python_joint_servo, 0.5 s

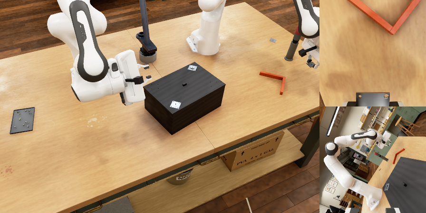R joints -17 0 10 149 84 94 -89, 452 -193 287, -1 100 0, 50 1 -87, 30. L joints -37 23 4 121 5 40 -138, 543 660 125, 0 -10 -99, -98 19 -2, 36. Camera 1279 -528 998, -64 30 -71, 43 91 0
right.servo_j([-0.298, 0.005, 0.181, 2.601, 1.465, 1.637, -1.558])
right.gripper.move(0.030)
left.servo_j([-0.650, 0.394, 0.077, 2.107, 0.093, 0.704, -2.402])
left.gripper.move(0.036)

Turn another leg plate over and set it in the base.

right.servo_j([-0.126, 0.001, 0.338, 2.587, 1.752, 1.461, -1.548])
left.servo_j([-0.676, 0.162, 0.163, 2.142, 0.271, 1.032, -2.482])
left.gripper.move(0.029)
